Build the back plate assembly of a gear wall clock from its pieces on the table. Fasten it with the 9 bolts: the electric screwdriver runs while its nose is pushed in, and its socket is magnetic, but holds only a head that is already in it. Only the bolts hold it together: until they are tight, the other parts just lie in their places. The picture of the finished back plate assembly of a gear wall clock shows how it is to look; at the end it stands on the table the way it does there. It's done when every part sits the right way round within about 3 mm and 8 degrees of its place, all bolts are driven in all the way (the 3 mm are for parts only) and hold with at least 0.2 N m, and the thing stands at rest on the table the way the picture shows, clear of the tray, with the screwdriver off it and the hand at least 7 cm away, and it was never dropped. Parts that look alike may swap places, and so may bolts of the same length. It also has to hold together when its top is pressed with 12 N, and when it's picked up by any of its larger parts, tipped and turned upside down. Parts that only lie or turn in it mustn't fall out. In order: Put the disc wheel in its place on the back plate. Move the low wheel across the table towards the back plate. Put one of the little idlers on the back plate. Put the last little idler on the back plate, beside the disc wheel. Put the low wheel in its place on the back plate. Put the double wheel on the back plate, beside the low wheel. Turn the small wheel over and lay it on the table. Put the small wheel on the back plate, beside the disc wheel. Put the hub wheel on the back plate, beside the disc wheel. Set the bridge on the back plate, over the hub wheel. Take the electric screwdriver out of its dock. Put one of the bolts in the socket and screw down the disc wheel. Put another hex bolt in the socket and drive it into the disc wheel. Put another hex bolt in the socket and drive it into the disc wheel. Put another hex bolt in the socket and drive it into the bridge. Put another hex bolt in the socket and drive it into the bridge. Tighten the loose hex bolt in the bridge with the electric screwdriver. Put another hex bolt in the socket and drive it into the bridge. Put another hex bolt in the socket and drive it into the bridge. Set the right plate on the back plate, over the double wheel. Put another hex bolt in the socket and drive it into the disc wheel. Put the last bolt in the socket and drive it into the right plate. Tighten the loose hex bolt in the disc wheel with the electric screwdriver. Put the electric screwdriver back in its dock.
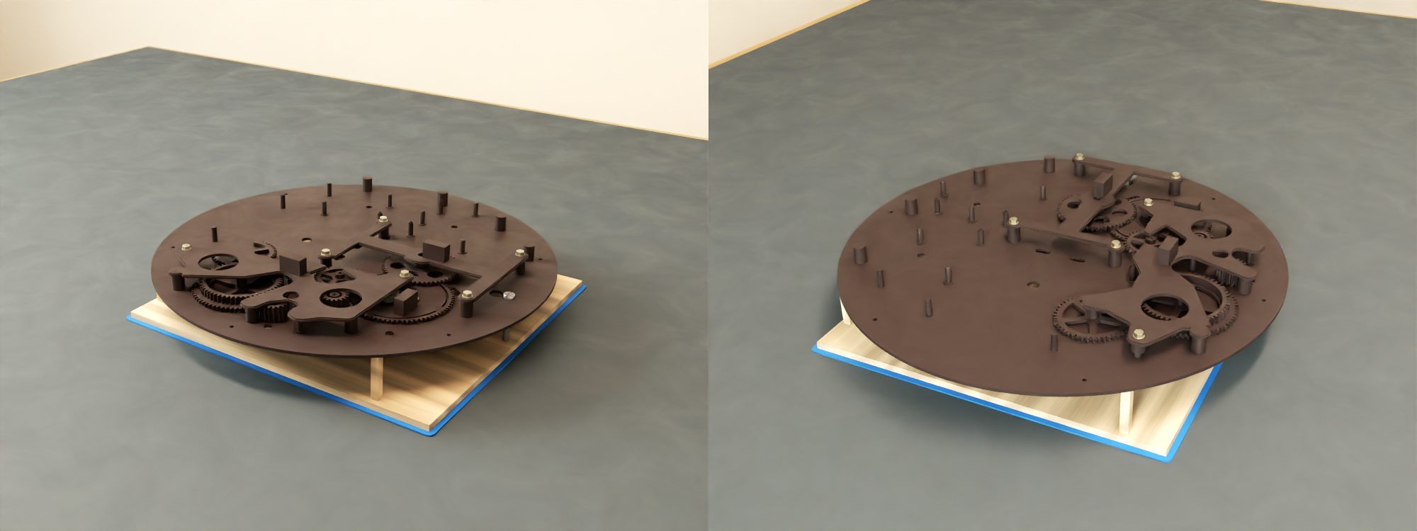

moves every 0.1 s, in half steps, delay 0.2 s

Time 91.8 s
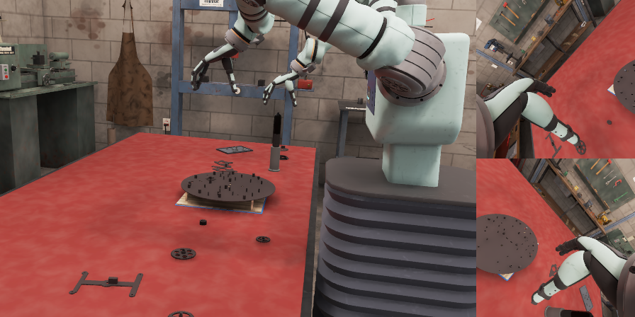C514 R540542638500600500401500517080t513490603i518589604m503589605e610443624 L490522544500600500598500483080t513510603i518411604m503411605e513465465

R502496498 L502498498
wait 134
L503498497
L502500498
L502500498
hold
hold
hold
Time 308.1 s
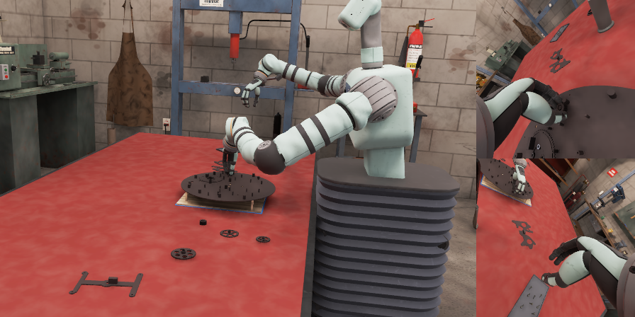C514 R519560757500600500419500441027t513520605i520559606m505559605e601534745 L500604639502600504538503407015t513474605i520446605m506447605e529566546

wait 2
Lt500498499
Lt500499500i500501500
Lt500501500i500499500m500499500
Lt500501500i500498500m500498500
Lt500502500i500498500m500497500
Lt500503500i500497500m500497500
Lt500505500m500497500
Li500499500m500499501
Lt500502500
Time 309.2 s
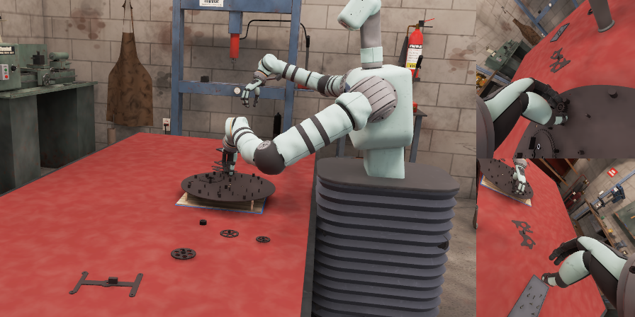C514 R519560757500600500419500441027t513520605i520559606m505559605e601534745 L500604639502600504538503407022t513478605i520442605m506443605e529566546

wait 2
L502494498
L504490497m500499500
L504484499
L502480500
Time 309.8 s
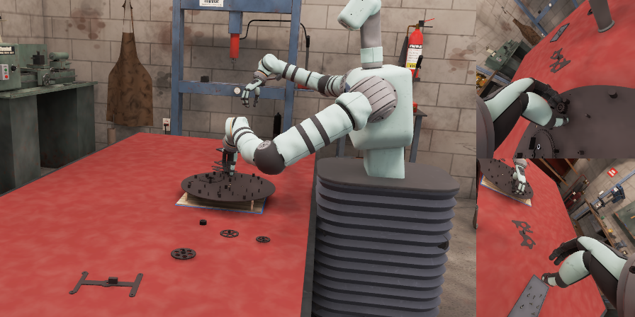C514 R519560757500600500419500441027t513520605i520559606m505559605e601534745 L500604639502600504538503407024t513480605i520442605m506443606e529566545

L502474500
L500472500
L500480498
hold
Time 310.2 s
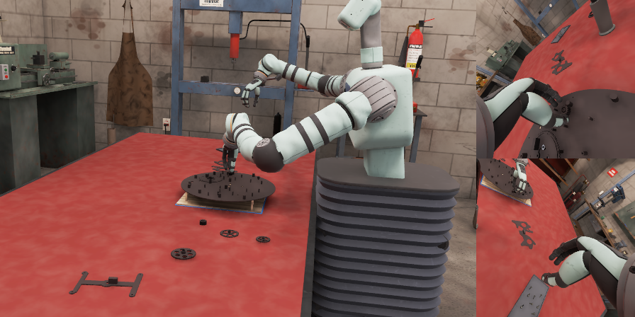C514 R519560757500600500419500441027t513520605i520559606m505559605e601534745 L500600640502600505538503407025t513480605i520442605m506442606e528564546

hold
hold
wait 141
L501494494t500502500i500497500m500497500
L500482484
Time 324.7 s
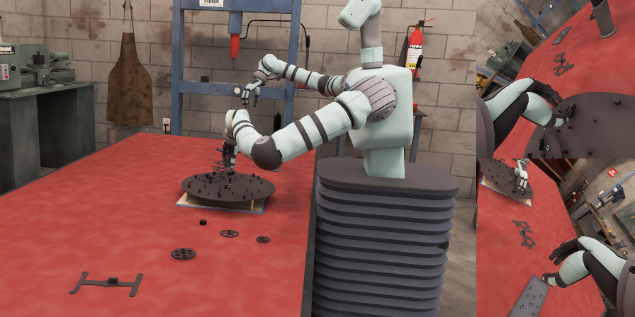C514 R519560757500600500419500441027t513520605i520559606m505559605e601534745 L500598639502600504538503407025t513480605i520442605m506442606e527563545

L497476468i500498500
L494482446
L489490427
L485494409498500500500
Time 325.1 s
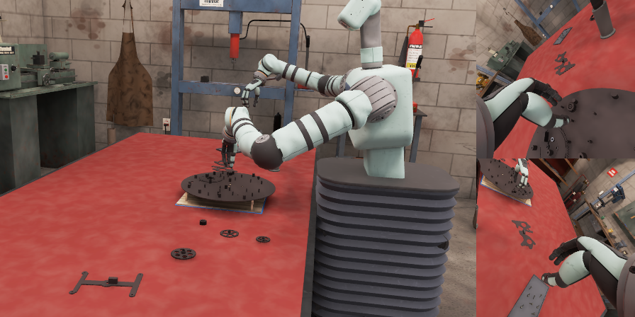C514 R519560757500600500419500441027t513520605i520559606m505559605e601534745 L499595633502600504538503407029t513481605i520440606m506439606e527561539

L483494399
L483494397498502500500
L483494397e530488429
L483496397
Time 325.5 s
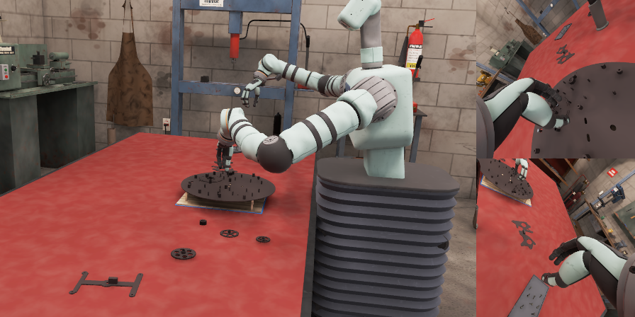C514 R519560757500600500419500441027t513520605i520559606m505559605e601534745 L495594612501600504537503407029t513481605i520440606m506439606e532558522

L485498395498500500500
L487498397
L489498399498502500500
L489498397
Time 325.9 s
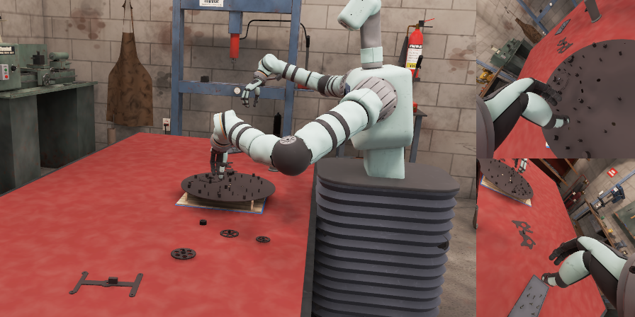C514 R519560757500600500419500441027t513520605i520559606m505559605e601534745 L491594589501600503537502407029t513481605i520440606m506439606e540554506

L487500397498500500500
L483500397498500500500
L481502402
L485506409498500500500
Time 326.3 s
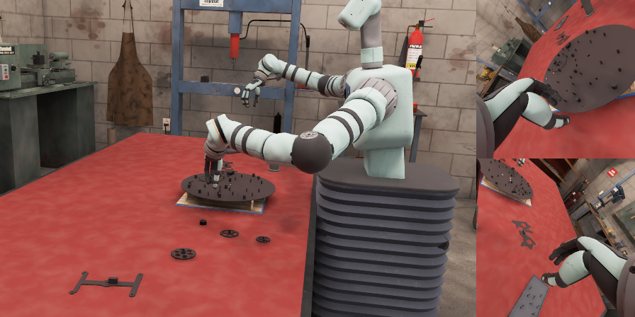C514 R519560757500600500419500441027t513520605i520559606m505559605e601534745 L488594566500600502536502407029t513481605i520440606m506439606e549549495

L489516425496500503500
L494532448
L498544472
L500548488
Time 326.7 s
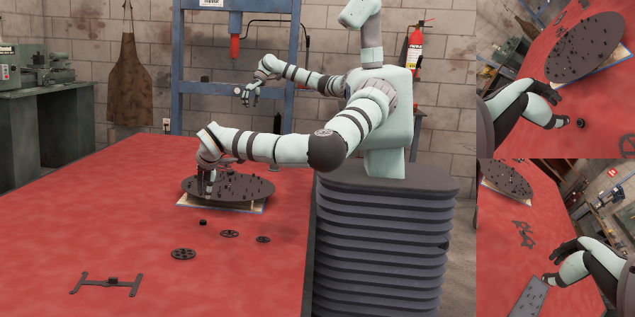C514 R519560757500600500419500441027t513520605i520559606m505559605e601534745 L485599550499600501536501407029t513481605i520440606m506439606e554548492

L500544498
L500532502
L502520500
L504508499
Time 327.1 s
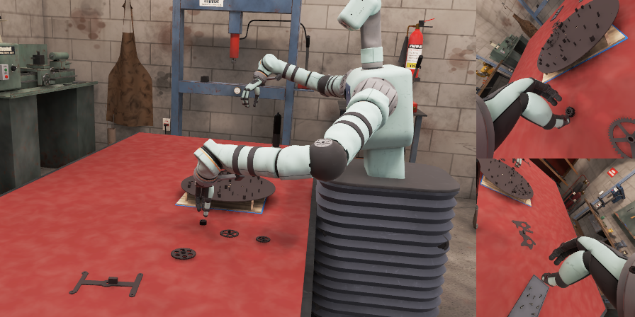C514 R519560757500600500419500441027t513520605i520559606m505559605e601534745 L485608549500600500536500407029t513481605i520440606m506439606e555554494

hold
hold
hold
hold
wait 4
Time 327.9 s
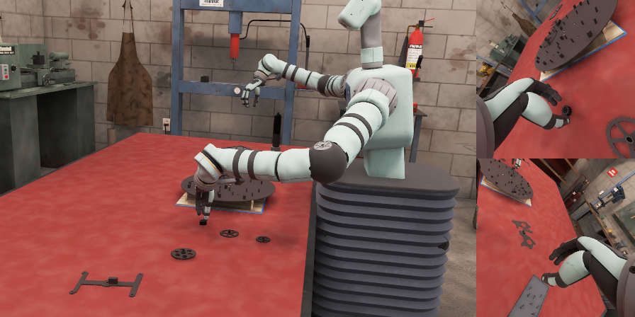C514 R519560757500600500419500441027t513520605i520559606m505559605e601534745 L485610549499600500536500407029t513481605i520440606m506439606e555555494

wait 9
L500500500500502500500
L500508502
L500516502
L500518500
L500516500498500500500
hold
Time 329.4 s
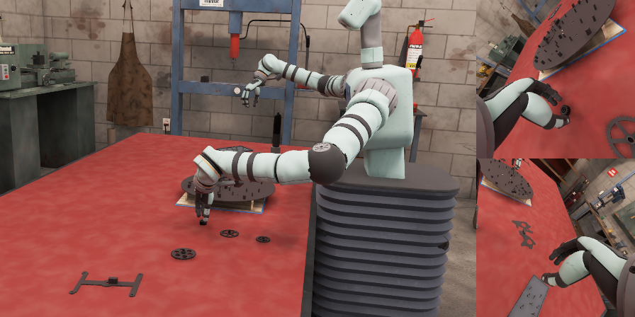C514 R519560757500600500419500441027t513520605i520559606m505559605e601534745 L485613549500600500535500406029t513481605i520440606m506439606e555557495

hold
Lt500498500i500501500m500502500
Lt500493500i500506500m500506500
L502498498
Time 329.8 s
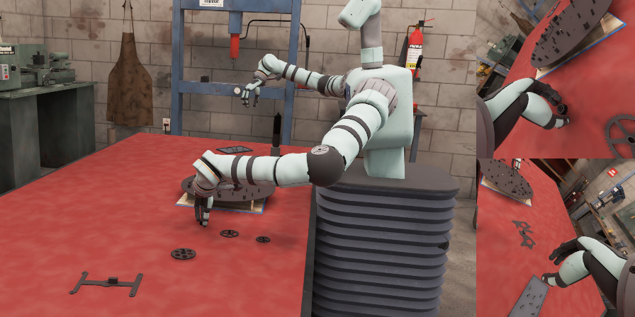C514 R519560757500600500419500441027t513520605i520559606m505559605e601534745 L484614549499600499535499406029t513481605i520440606m506439606e554557495

Lt500494500i500506500m500506500
Lt500498499i500502499m500502499
Lt500497499i500502499m500502499
Lt500497499m500502499
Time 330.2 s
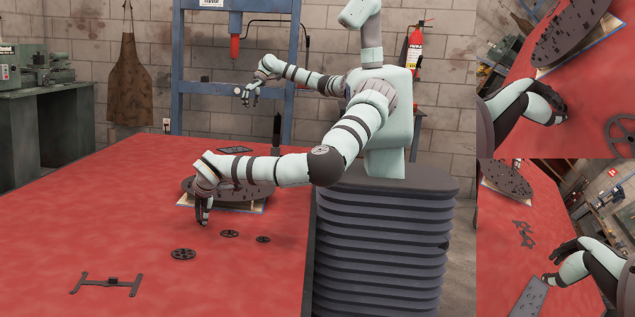C514 R519560757500600500419500441027t513520605i520559606m505559605e601534745 L484615549499600499535499406016t513475605i520446605m506446606e555557495

hold
hold
hold
hold
hold
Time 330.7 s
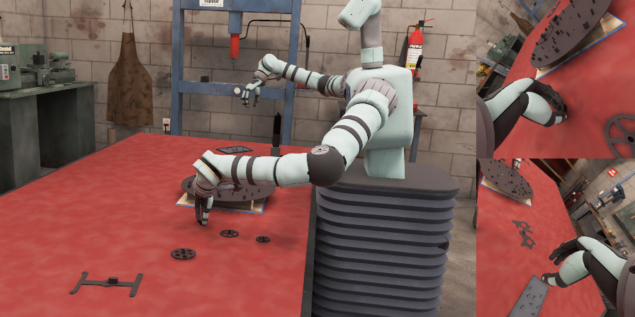C514 R519560757500600500419500441027t513520605i520559606m505559605e601534745 L484615549499600499535499406015t513474605i520446605m506447605e555557495

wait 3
L502490500
L502482500
L500476500
L498474500
L500480500
